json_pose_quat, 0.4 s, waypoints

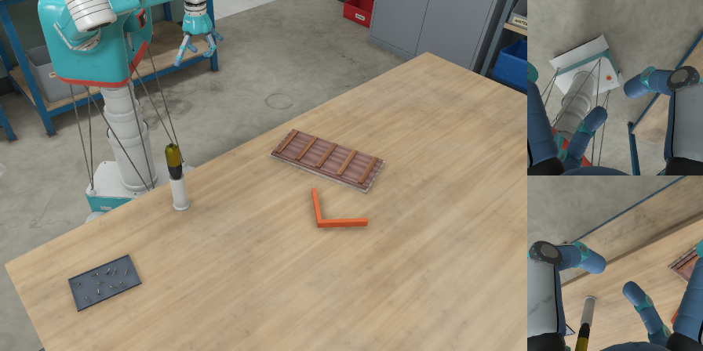R 409 -274 269, 0 0 -100, 85 -52 0, 26, tips 0 -20 111, 96 0 109, 0 20 112, -96 0 109. L 387 325 268, 1 1 -100, 93 37 1, 26, tips 0 19 111, 95 0 110, 0 -20 111, -96 0 108. Base. Camera 685 -1472 903, -6 73 -68, 100 7 0
{"right": {"position": [0.409, -0.274, 0.269], "rotation": [0.001, -0.873, -0.488, -0.001], "gripper": 0.026, "thumb": [0.000, -0.020, 0.111], "index": [0.096, 0.000, 0.109], "middle": [0.000, 0.020, 0.112], "ring": [-0.096, 0.000, 0.109]}, "left": {"position": [0.387, 0.325, 0.268], "rotation": [0.001, 0.563, 0.826, 0.004], "gripper": 0.026, "thumb": [0.000, 0.019, 0.111], "index": [0.095, 0.000, 0.110], "middle": [0.000, -0.020, 0.111], "ring": [-0.096, 0.000, 0.108]}, "base": [0.000, 0.000, 0.000]}

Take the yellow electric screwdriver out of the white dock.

{"right": {"position": [0.378, -0.314, 0.269], "rotation": [0.002, -0.895, -0.446, -0.001], "gripper": 0.027}, "left": {"position": [0.417, 0.284, 0.269], "rotation": [0.000, 0.604, 0.797, 0.003], "index": [0.096, 0.000, 0.109], "middle": [0.000, -0.020, 0.112], "ring": [-0.097, 0.000, 0.108]}, "base": [0.018, 0.002, -0.053]}
